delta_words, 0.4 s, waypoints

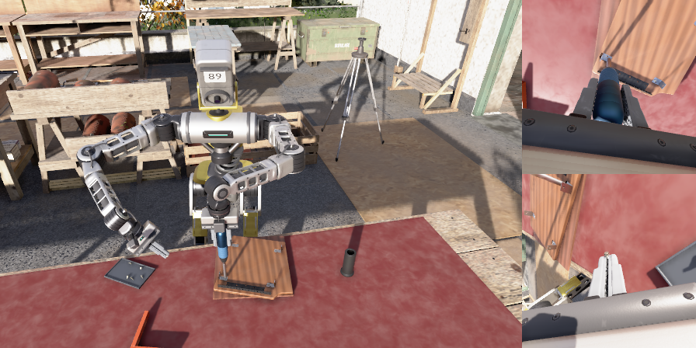R -336 934 952, 66 75 0, -63 55 -55, 2. L -121 819 889, 2 100 0, 100 -2 2, 32. Base. Camera 1005, 0 53 85, 100 0 0

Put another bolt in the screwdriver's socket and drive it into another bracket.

R right 69 up 5 away 5 tipnear 31 ccw 23 tipright 25 close 1 L down 1 tipaway 0 close 10 B500500500
